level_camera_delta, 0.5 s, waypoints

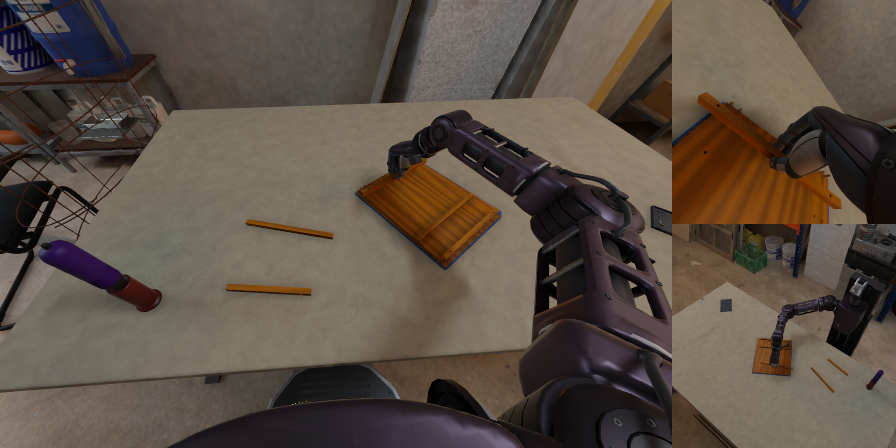R 167 429 510, 0 100 1, -57 -1 82, 7, tips 12 26 105, 18 46 106, 3 47 105, -10 46 102, -24 42 91. Base. Head -4 53. Camera 484, 0 79 61, 100 0 0

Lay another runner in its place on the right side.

R536512494499488500493t500505499i500496499m500499499r500500500l500500500
